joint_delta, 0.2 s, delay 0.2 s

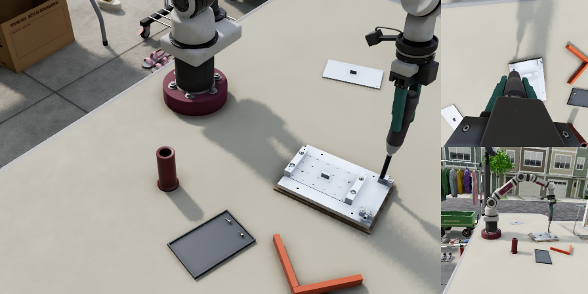R joints -2 41 67 -24 76 -8, 529 14 196, 13 -3 -99, -17 -98 0, 33. Camera 716 -785 821, -45 57 -69, 77 63 1

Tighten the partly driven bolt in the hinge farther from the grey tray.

R500501510507484506467
